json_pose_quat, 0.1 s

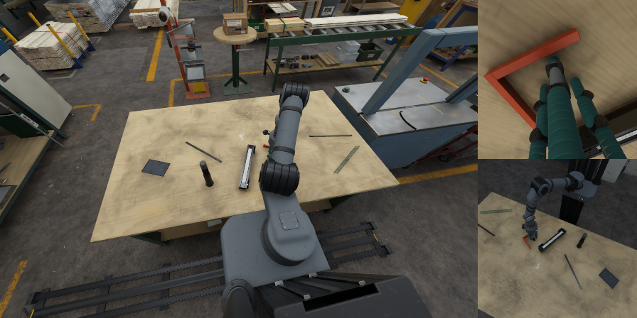R 558 -168 20, -1 1 -100, -98 20 1, 38. Base. Camera 10 156 867, 55 -10 -83, -18 -98 0
{"arm": {"position": [0.558, -0.168, 0.020], "rotation": [0.000, -0.633, 0.774, 0.004], "gripper": 0.038}, "base": [0.000, 0.000, 0.000]}

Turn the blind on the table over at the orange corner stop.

{"arm": {"position": [0.559, -0.168, 0.017]}}
